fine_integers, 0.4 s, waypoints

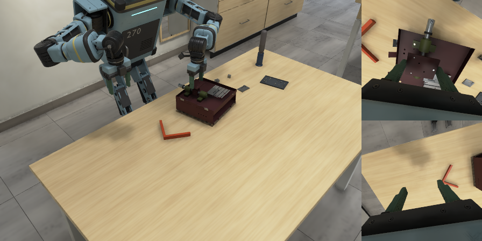R 442 -399 1046, 0 0 -100, 1 100 0, 77. L 515 11 924, -1 0 -100, -18 98 1, 76. Base. Camera 1433 -1020 1768, -55 55 -62, 71 71 0
44225,-39877,104624,215,31407,20,7747,51509,1083,92425,2773,-31208,-84,7585,0,0,0

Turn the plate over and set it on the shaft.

44213,-39874,104595,200,31416,38,7747,51529,1008,92156,2792,-31199,-80,6607,2,0,0
